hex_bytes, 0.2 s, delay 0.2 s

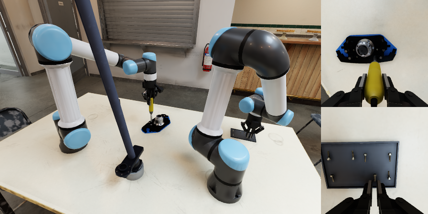R 552 642 835, 0 100 0, 93 0 -36, 8. L -57 490 977, 1 100 1, -64 2 -77, 29. Camera 682, 0 48 88, 100 -1 0

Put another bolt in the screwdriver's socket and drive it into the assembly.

800800800800800800E4F8007FE818800800800C53
